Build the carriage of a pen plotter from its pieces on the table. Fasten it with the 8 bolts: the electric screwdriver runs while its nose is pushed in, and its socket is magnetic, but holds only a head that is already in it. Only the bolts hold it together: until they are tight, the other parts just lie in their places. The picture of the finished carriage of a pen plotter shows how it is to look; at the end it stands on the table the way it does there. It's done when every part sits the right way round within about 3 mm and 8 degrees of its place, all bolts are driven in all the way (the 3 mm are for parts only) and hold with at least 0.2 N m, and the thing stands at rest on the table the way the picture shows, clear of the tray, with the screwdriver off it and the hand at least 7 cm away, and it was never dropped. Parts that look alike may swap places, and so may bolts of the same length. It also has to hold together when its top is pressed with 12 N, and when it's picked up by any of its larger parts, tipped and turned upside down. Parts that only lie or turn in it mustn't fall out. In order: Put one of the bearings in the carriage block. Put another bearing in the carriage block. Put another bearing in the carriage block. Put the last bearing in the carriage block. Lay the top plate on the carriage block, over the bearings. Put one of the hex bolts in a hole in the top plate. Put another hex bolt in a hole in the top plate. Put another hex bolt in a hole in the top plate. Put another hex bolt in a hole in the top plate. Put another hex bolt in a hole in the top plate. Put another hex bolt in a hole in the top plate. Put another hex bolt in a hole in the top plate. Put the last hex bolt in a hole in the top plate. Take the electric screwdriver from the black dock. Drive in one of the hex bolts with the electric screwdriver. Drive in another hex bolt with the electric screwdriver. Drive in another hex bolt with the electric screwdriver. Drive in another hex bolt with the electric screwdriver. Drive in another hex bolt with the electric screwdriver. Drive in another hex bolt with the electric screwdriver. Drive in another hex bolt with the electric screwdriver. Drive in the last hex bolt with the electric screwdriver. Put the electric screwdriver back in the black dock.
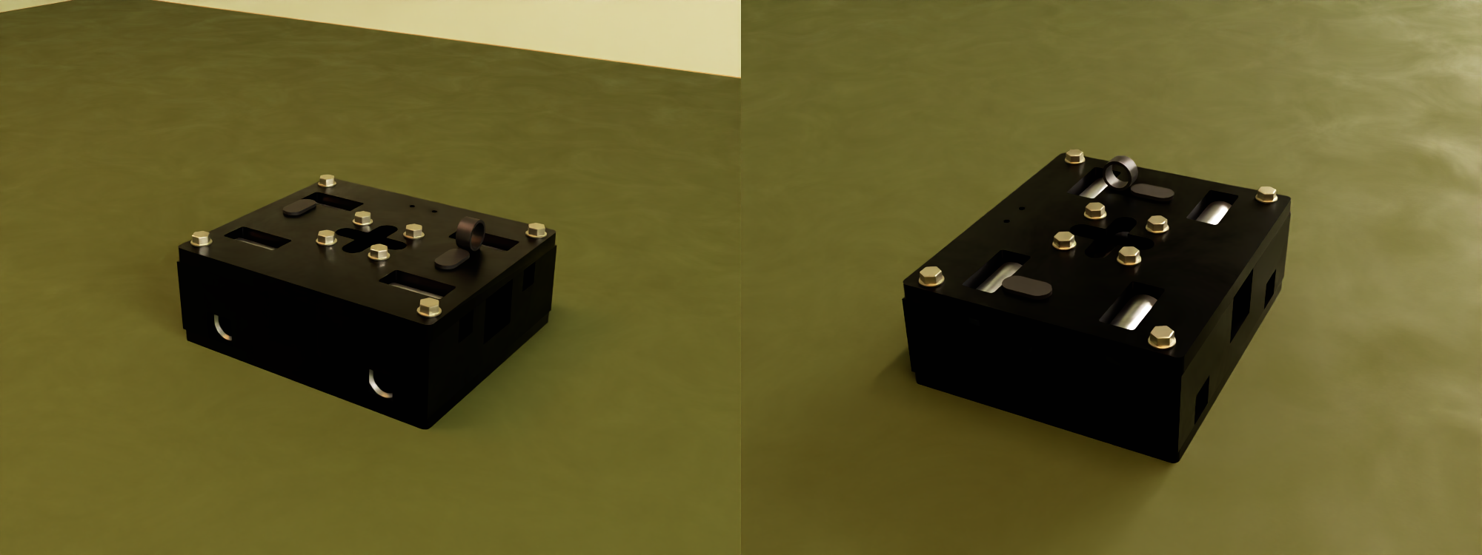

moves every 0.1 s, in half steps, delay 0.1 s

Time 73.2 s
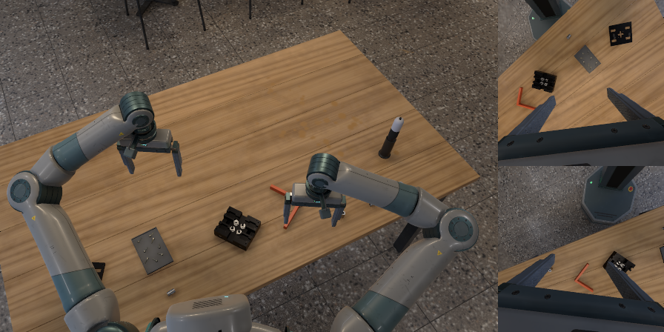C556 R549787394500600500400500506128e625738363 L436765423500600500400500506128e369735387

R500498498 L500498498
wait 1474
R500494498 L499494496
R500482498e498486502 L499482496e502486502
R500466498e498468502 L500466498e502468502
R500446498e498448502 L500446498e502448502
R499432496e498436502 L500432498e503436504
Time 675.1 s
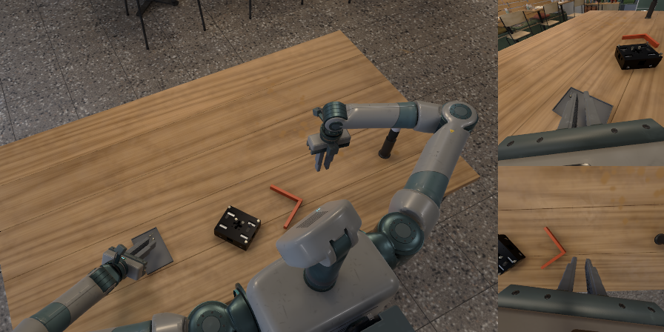C556 R567810458500600500596500528021e651738448 L420839400533558574592498460015e379745288

L474534492
L487528496
L498516498
hold
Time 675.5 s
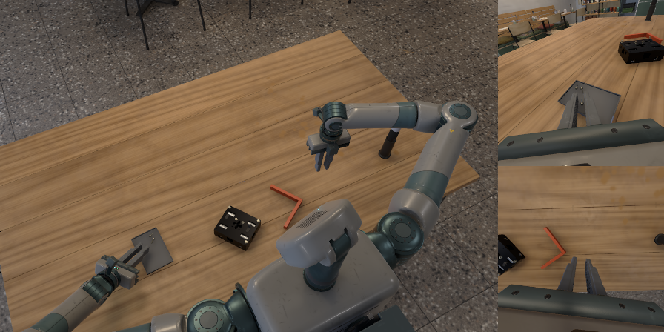C556 R567811458500600500596500528021e651738448 L415844399534553578592500460015e380751285

hold
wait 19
L502498500
L502502502
L503506504
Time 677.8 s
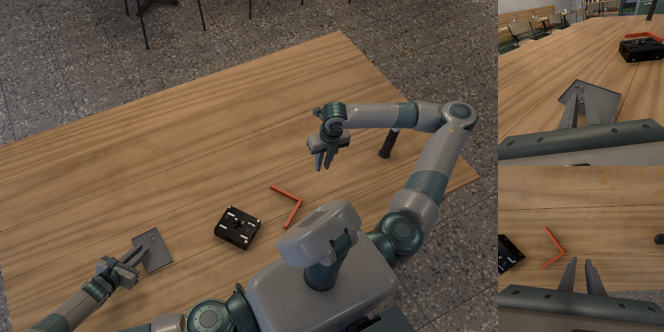C556 R567811458500600500596500528021e651738448 L415845399534553578592500460015e380751285

L502512502
L502516500
L502516500500502502500
L502512498
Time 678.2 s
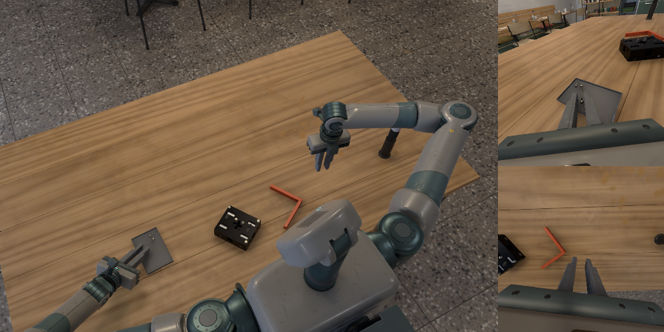C556 R567811458500600500596500528021e651738448 L415847399534553578592500460015e380753286

L502506500
L502502498500500500500
L502500500
L502500500500500500485
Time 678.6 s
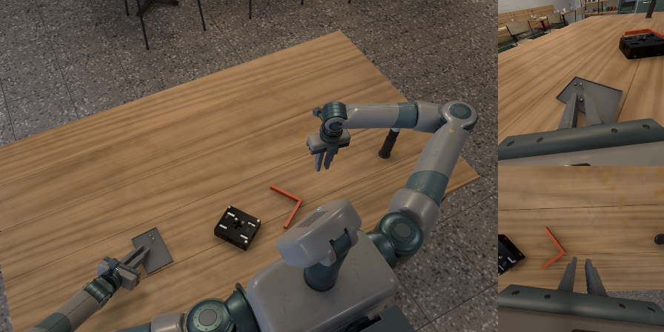C556 R567811458500600500596500528021e651738448 L415848399534553578591500459015e380754286

hold
hold
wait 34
L502496500
L502488500
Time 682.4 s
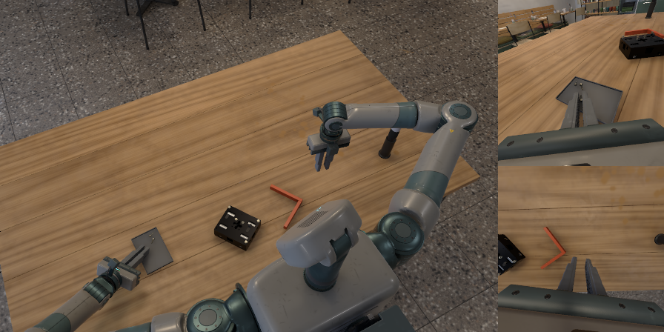C556 R567811458500600500596500528021e651738448 L415848399534553578591500459008e380754287

L504472501
L508454501498498498500
L523442505491494491500
L544438510479486481500
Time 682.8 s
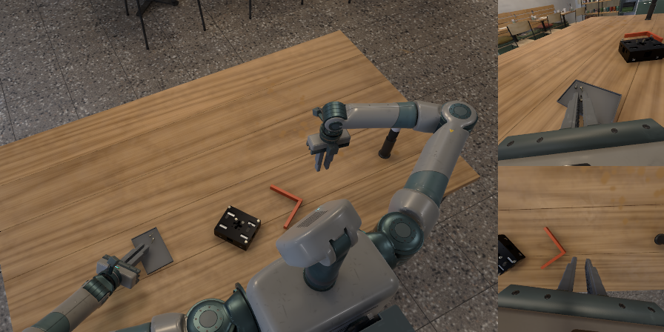C556 R567811458500600500596500528021e651738448 L416844399534553577592500460008e380752286

L571444518465476469500
L601456525451466459500
L624466528440458452500
L637470526434456451500
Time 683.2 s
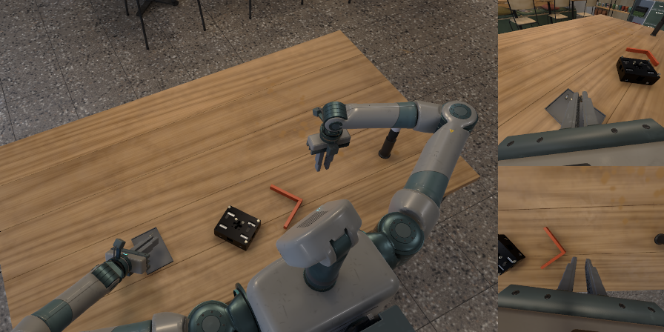C556 R567811458500600500596500528021e651738448 L427836403534562571594476476008e379745289

L643472521431454456500
L642472519428454462500e501498658
L642478519425452471500
L643484521424452479500e530482716
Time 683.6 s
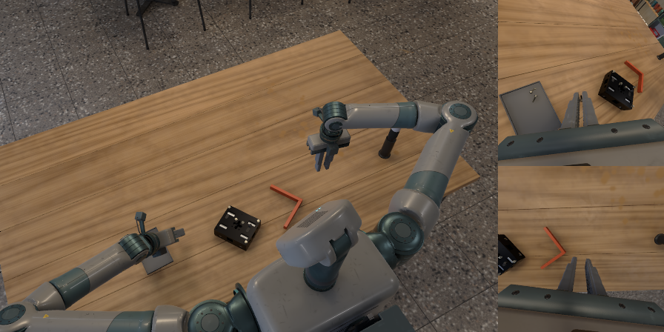C556 R567811458500600500596500528021e651738448 L450832407535578552586451514008e378747306

L638492520426452489500
L634494520427454499500e576470739
L630496519428454509500
L625494522432456518500
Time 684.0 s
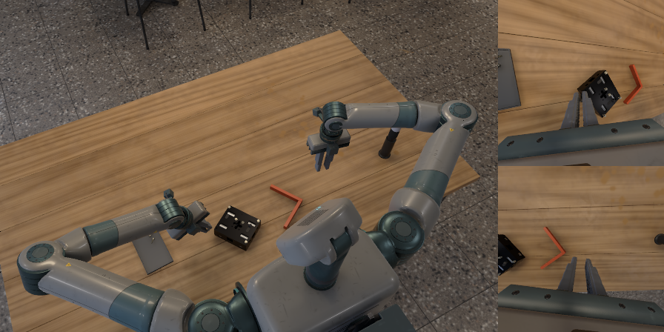C556 R567811458500600500596500528021e651737448 L472831411530592525574461555008e384744341

L614496519441462523500e638466706
L599504515451468524500
L574514509464476519500
L547526503478484513500
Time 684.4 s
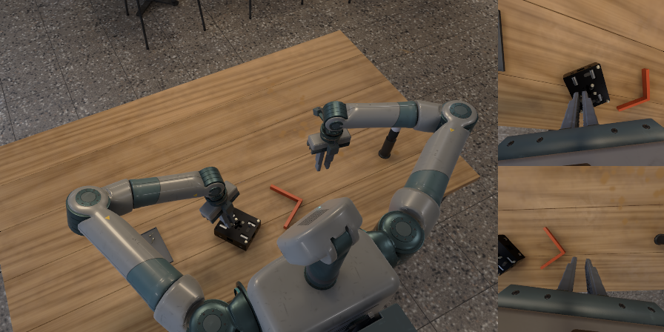C556 R567811459500600500596500528021e651738448 L490831414516599498563491578008e404739375

L524526500
L510522499
L504514497
L502508498
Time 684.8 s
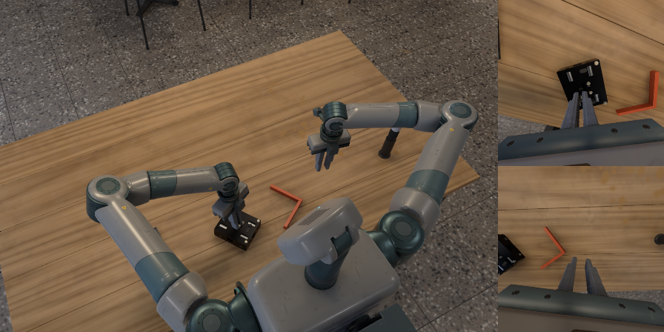C556 R567811458500600500596500528021e651737448 L494835415512599492559500581008e414741385

hold
hold
hold
hold
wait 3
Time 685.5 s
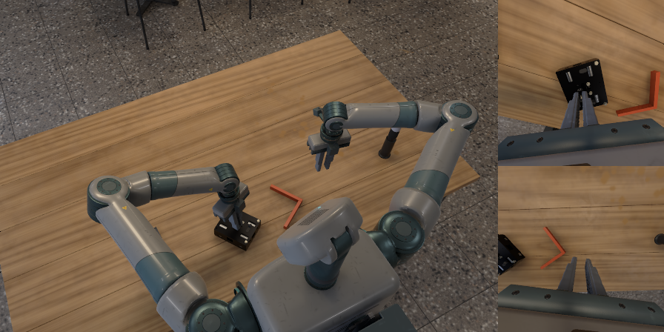C556 R567811458500600500596500528021e651737448 L495836415512599492559499581008e414742385

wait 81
L497502496498498500500
L497506494500496502500
L497508492
L499508494
L499506494500498500500
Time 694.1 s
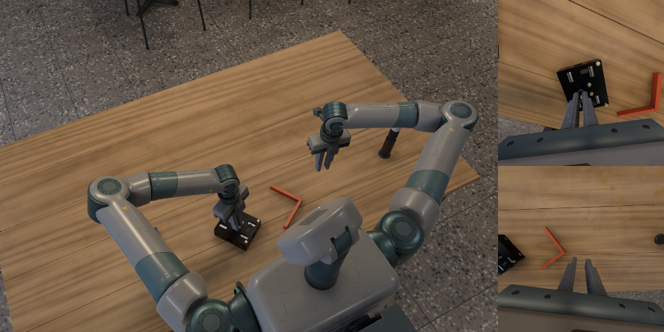C556 R567811458500600500596500528021e651737448 L494837414512599492557500582008e414742385

L499506496
L499504496498498498500
L500502498497500494500
L500502498492500489500
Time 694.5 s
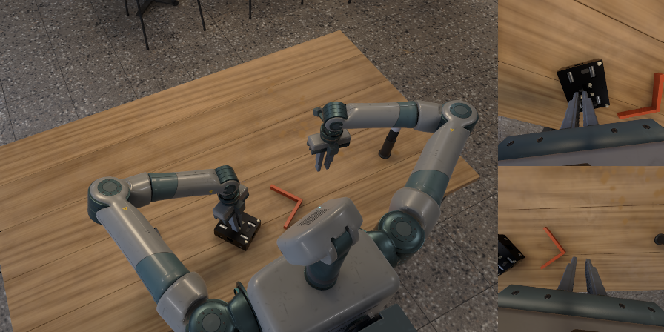C556 R567811458500600500596500528021e651737448 L494838414512599491557500582008e414743385

L500504498489500481500
L498504498487500480500
L498504498485500478500
L498504498487500484500
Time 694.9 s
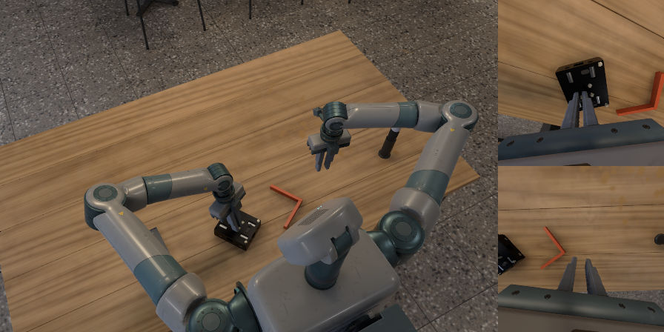C556 R567811458500600500596500528021e651737448 L494838414521597485557500582008e411746382

L500504498492500489500
hold
L500500498
hold
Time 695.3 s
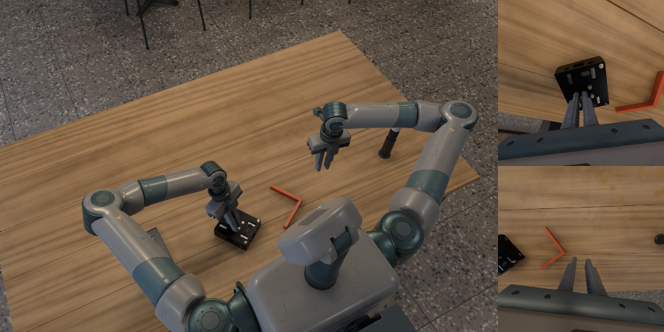C556 R567811458500600500596500528021e651737448 L494839414527594481557500582008e410750381

hold
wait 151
L500498498500500500514
L500498498500500500507
hold
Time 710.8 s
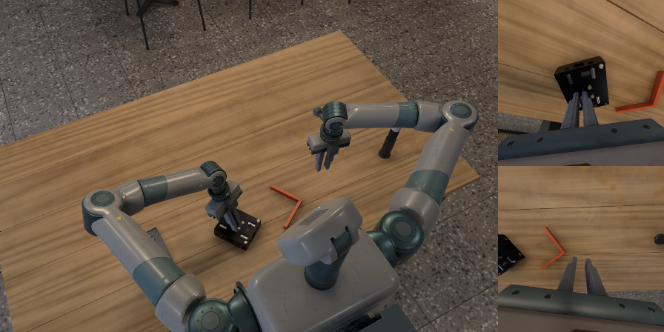C556 R567811458500600500596500528021e651737448 L494839414527594481557500582020e410750380

hold
hold
L500494498
L499484496
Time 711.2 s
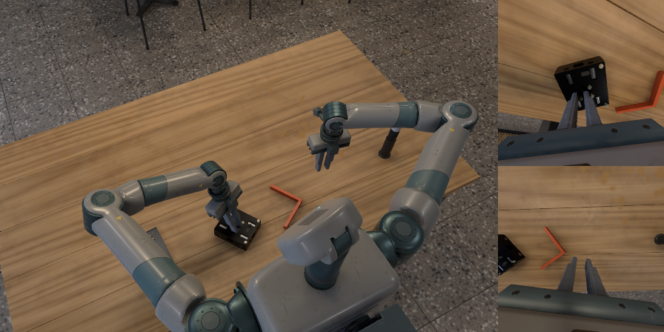C556 R567811458500600500596500528021e651737448 L494839414527594481557500582015e410750381

L489472496500496502500
L475462496499490504503
L446462494498476510500e472458474
L416470492496462515495
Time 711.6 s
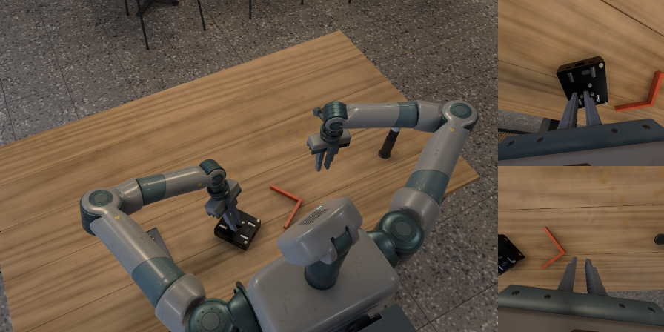C556 R567811459500600500596500528021e651737448 L493836414527595481555501583018e409747380

L388480493497450519500
L369488489495440521500
L358492487495434523500
L355494487496432525500
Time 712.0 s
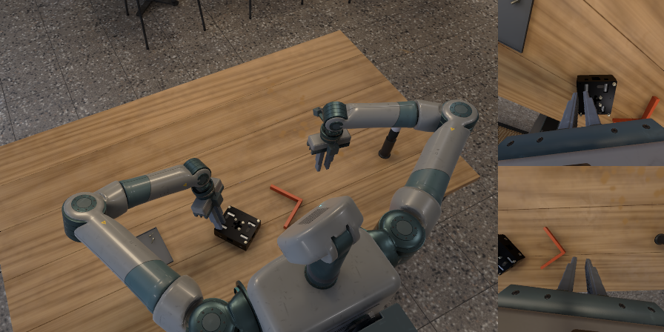C556 R567811458500600500596500528021e651737448 L478832413522596485533507594013e401741371

L355500487497432523500e450472423
Re498508502 L357508487499434522500
L358518487501434520500
L360524487503434520500
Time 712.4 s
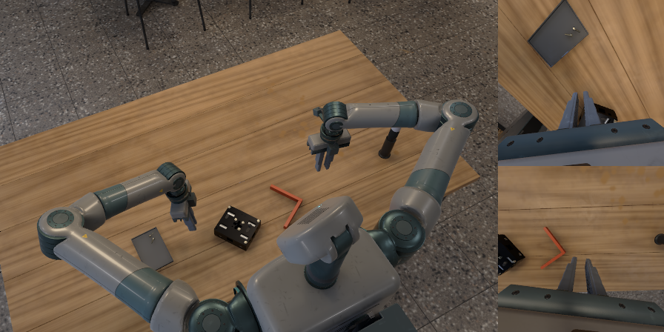C556 R567811458500600500596500528021e651737448 L454832412515598491494510599013e392736358

L361526489503434520500
L361528489505434519500e472504435
L371532489505440518500
L385534489506446513500
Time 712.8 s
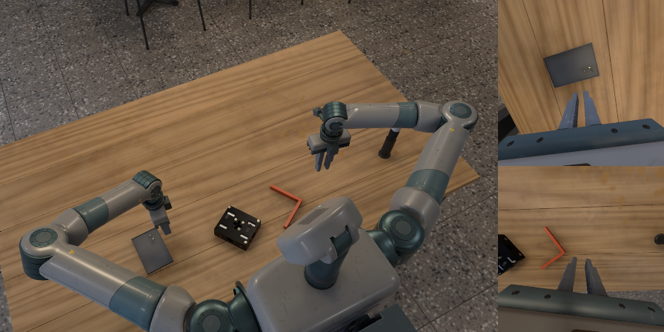C556 R567811458500600500596500528021e651738448 L432836410507600496458506590013e386737346

L414538491505460509500
L443544494503474508500
L469542497501486504500
L488532498
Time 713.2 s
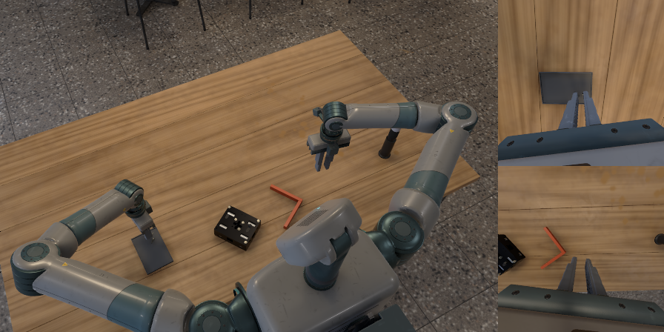C556 R567811458500600500596500528021e651738448 L416842409501600500436501577013e383739339

L496520499
hold
hold
hold
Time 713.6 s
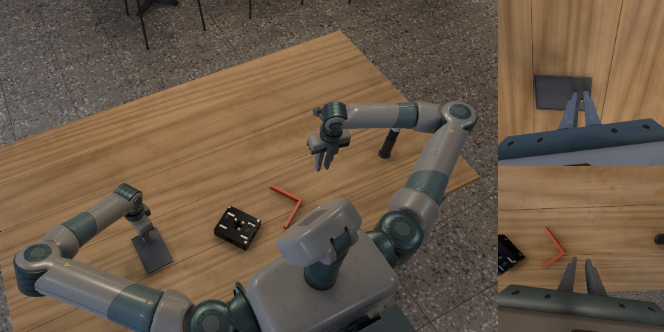C556 R567811458500600500596500528021e651738448 L414847409501600499434501575013e383742339

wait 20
L502500498502498502500
L501504496500496502500
L503512495
L504518497500496500500e504506512
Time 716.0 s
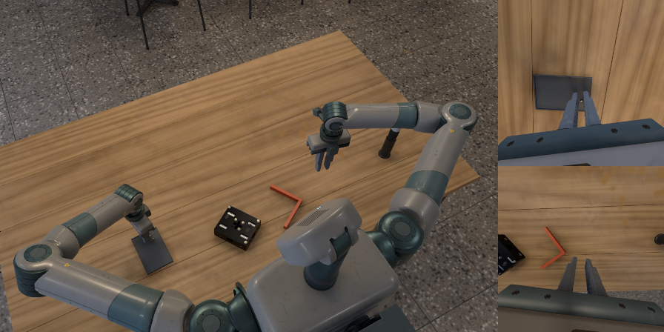C556 R567811458500600500596500528021e651738448 L414847409500600500433500574013e383742339

Re496494503 L504518499
L505514503
L507506505500498500500
L507504505
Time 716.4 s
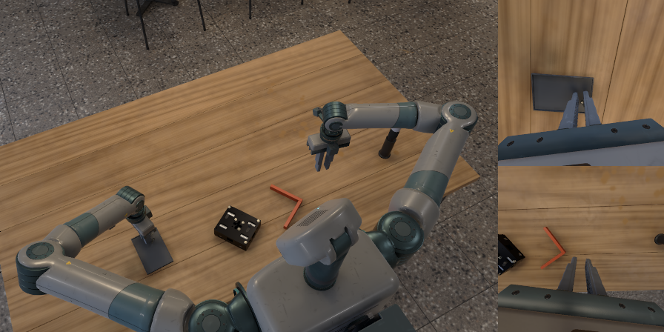C556 R567811458500600500596500528021e651738448 L415850409500600500432500573013e384742341

L507500505
L507498503
L506498501
hold
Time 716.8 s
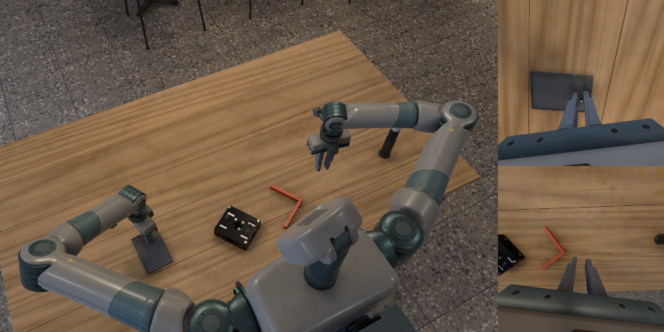C556 R567811458500600500596500528021e651738448 L416851410500600500431500573013e384742342

hold
hold
L500498498500500500487
hold
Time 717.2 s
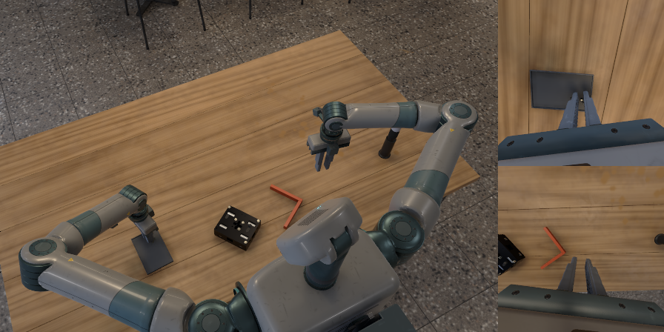C556 R567811458500600500596500528021e651738448 L416851410500600500431500573013e385742343

hold
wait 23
L502490498
L502482498
L504466497502502500500
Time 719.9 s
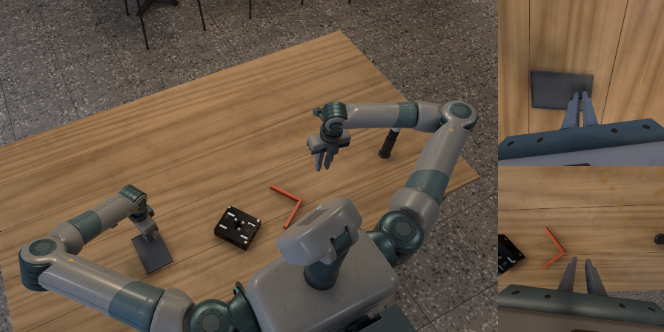C556 R567811458500600500596500528021e651738448 L416851410500600500431500573008e385742342

L506454499502506498500
L514448500503518495500
L524450500505534491500
L539460502510556486500
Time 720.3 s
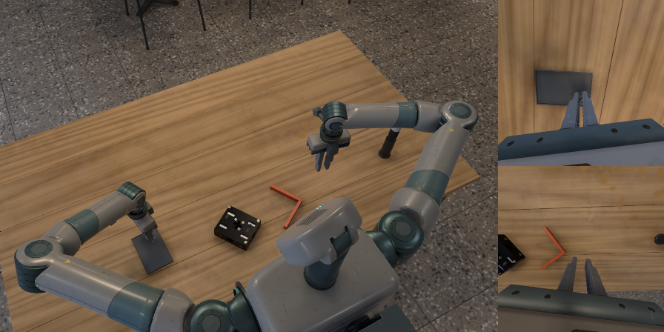C556 R567811458500600500596500528021e651738448 L417845410501600501434500575008e384739340

L550468507515572482500
L560476507519584481500
L564480507523590480500
L568480506528592482500
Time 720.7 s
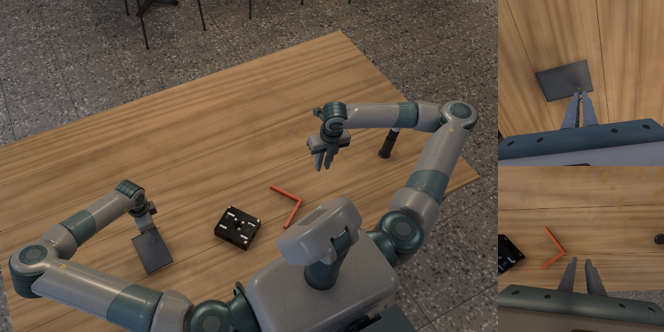C556 R567811458500600500596500528021e651738448 L424839411510599505464499593008e383739337

L570480506532592481500e495514481
Re496500503 L570480506534590483500
L570478506538590484500
L569480504543588488500e495522481
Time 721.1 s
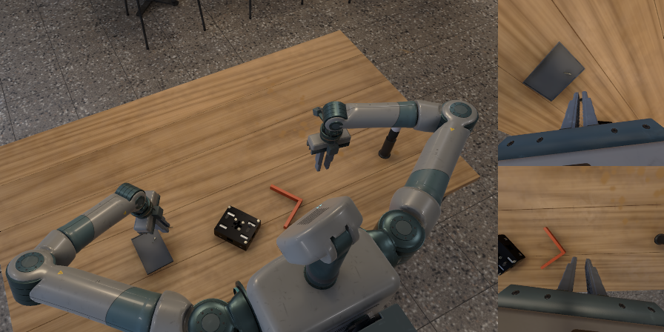C556 R567810459500600500596500528021e651737448 L435836413525596512514484598008e382741334

L570476506547588489500
L569476504549586491500
L567476504551584490500
L567480504553582492500
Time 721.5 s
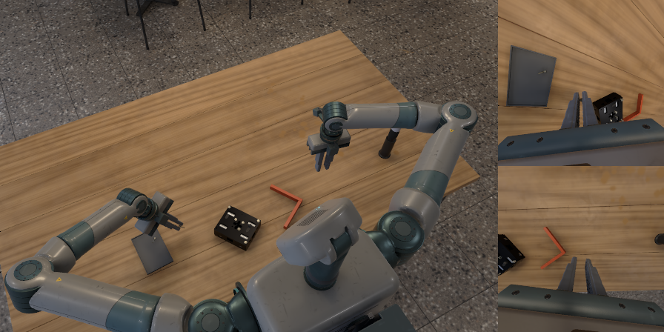C556 R567811458500600500596500528021e651738448 L446833414538590519556461573008e381744330

L568482506558580493500
L569488504560578495500e500536490
L569490504564576496500
L569492504566572498500
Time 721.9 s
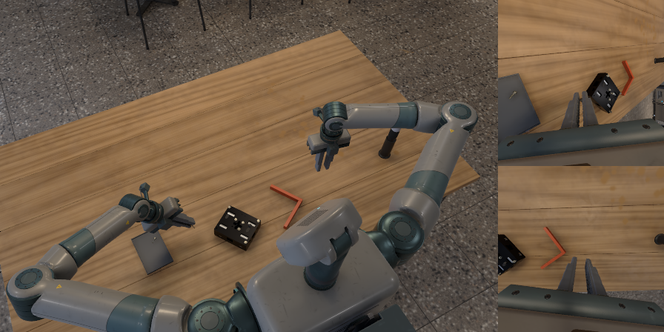C556 R567811458500600500596500528021e651738448 L457830415552582525577443527008e381750328

L567492504569570500500
L569494504571568501500
L567494504575566503500
L567494504577562503500
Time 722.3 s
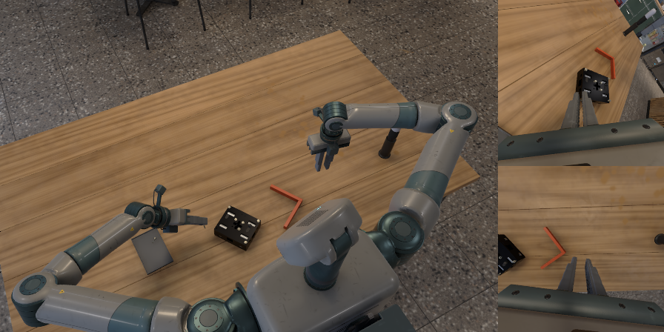C556 R567811458500600500596500528021e651738448 L468829416563571530577443473008e381757326

L565494504580560504500
L563492505582556506500
L563492505584554508500
L563490505584550508500
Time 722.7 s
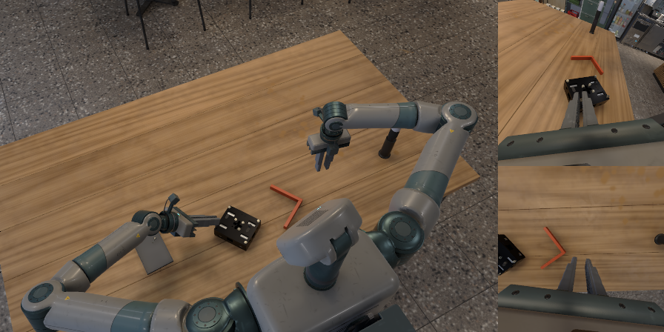C556 R567811458500600500596500528021e651738448 L478828417573559535561466429008e383768325

L561494503582544508500e525576492
L553502500572536505500
L544512499557528506500
L532522497539518504500
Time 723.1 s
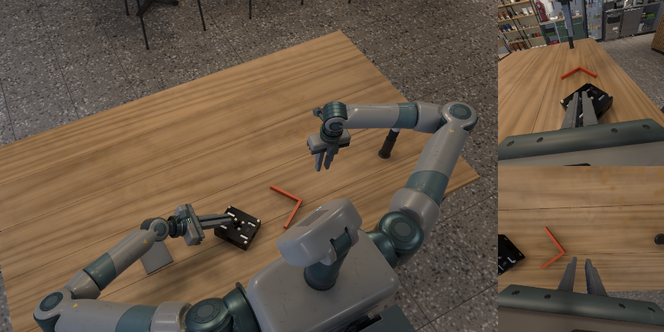C556 R567811458500600500596500528021e651739448 L488828418580545539540506409008e387780323

L520526497523510503500
L508524497
L504518497
hold
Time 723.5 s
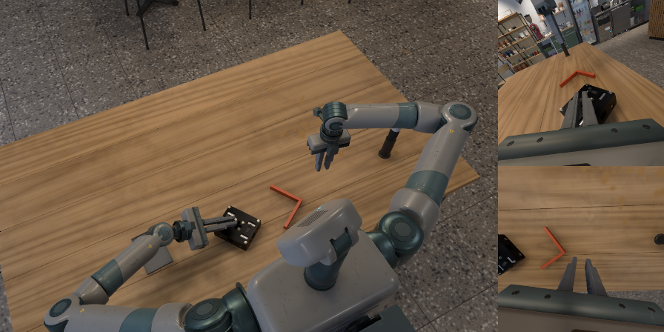C556 R567811458500600500596500528021e651739448 L492832417583540539533523408008e390787322

L500504500
L500502500
hold
hold
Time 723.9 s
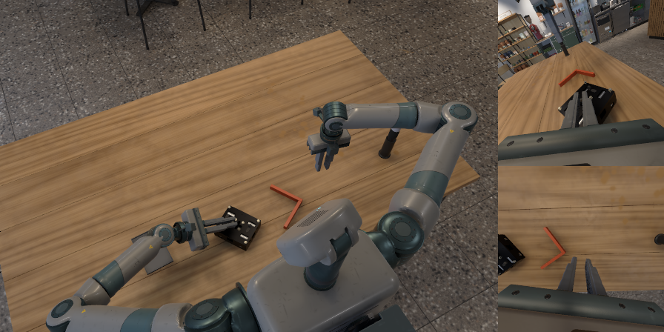C556 R567811458500600500596500528021e651739448 L492833418583540539532523408008e391788322

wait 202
L499500496
L499504494502500500500
L497508494504502501500
L497508496
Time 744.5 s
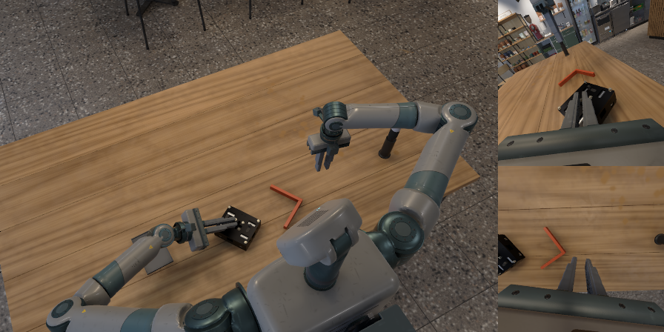C556 R567811458500600500596500528021e651739448 L492834417583540539532523408008e391789321

L498508498
L500506498
L502504498500500498500
L502502498501500496500
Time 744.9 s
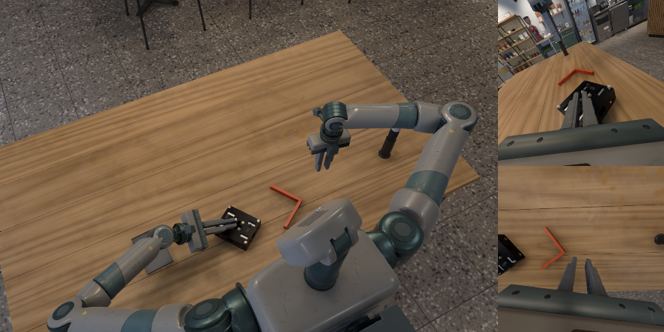C556 R567811458500600500596500528021e651739448 L492835417583540539532525408008e391790321

L502502498504500489500
L499502496508500483500
L497502496511500478500
L495500497511500476500
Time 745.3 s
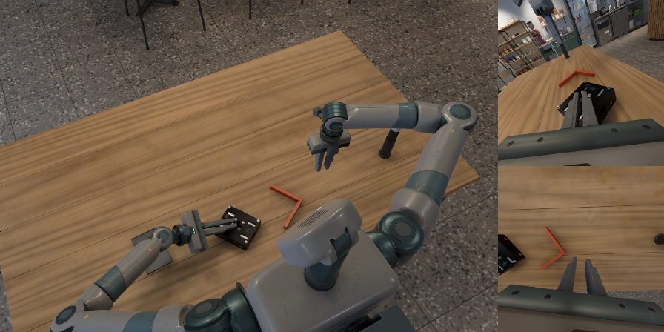C556 R567811458500600500596500528021e651739448 L492835417585534540533525409008e393794318

L495500497511498478500
L495502497
L498504498
L498504498
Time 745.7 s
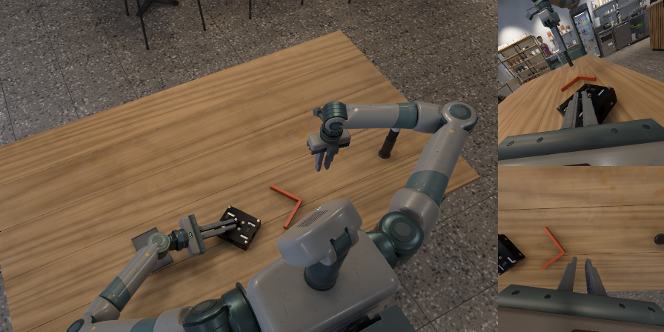C556 R567811458500600500596500528021e651739448 L491836417588522542536526410008e398803313

hold
hold
hold
hold
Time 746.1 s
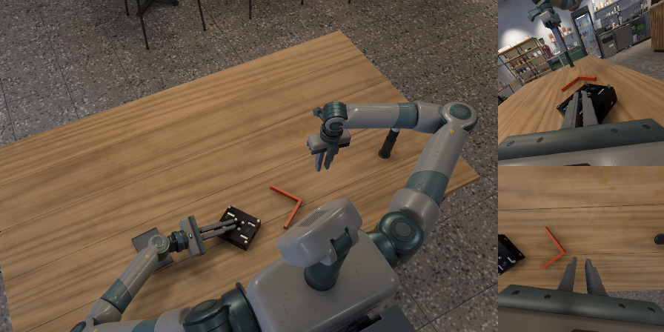C556 R567811458500600500596500528021e651739448 L491836417588521542536526411008e399804312

hold
hold
hold
hold
